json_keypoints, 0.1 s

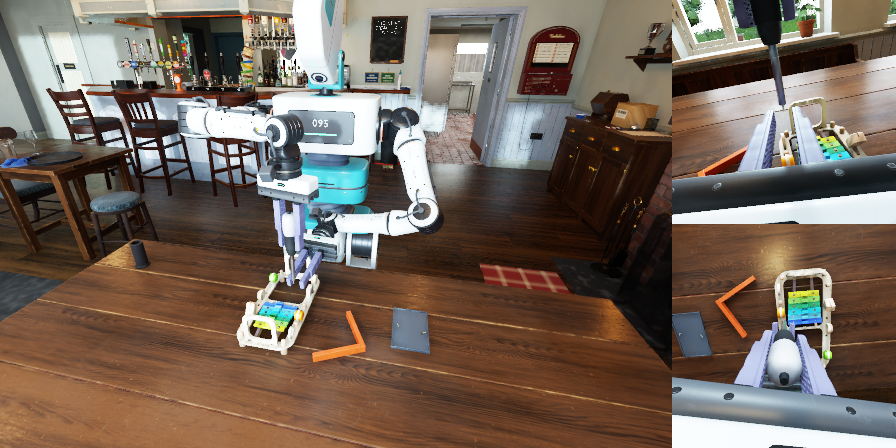R 478 10 267, 0 0 -100, -24 -97 0, 34. L 462 12 144, 98 -12 -19, -12 -99 0, 25. Base. Camera 1101 245 644, -88 -18 -45, -20 98 1
{"right": {"points": [478.4, 9.9, 386.7, 484.6, 36.1, 266.7, 471.6, -16.5, 266.8]}, "left": {"points": [345.1, 26.8, 165.8, 459.3, -9.9, 143.5, 464.9, 34.4, 143.7]}, "base": [0.0, 0.0, 0.000]}

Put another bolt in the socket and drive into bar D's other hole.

{"right": {"points": [478.7, 3.6, 381.7, 482.4, 25.3, 261.7, 474.4, -18.3, 261.8]}, "left": {"points": [329.1, 17.3, 174.8, 441.4, -17.4, 141.9, 446.1, 26.9, 141.5]}}
